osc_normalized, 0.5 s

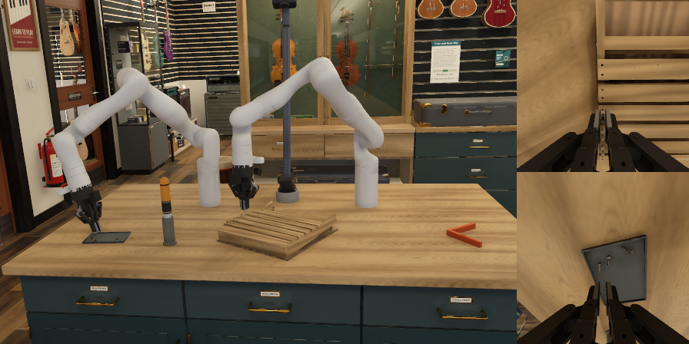R 495 -639 60, 4 26 -96, -99 14 0, 8. L 364 -124 105, 1 0 -100, 50 86 0, 6. Camera 2002 176 633, -96 -14 -24, -14 99 -4

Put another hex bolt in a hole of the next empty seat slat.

[0.032, -0.015, -0.046, 0.003, 0.014, -0.056, 0.79, 0.000, 0.000, 0.000, 0.000, 0.000, 0.000, 0.92]
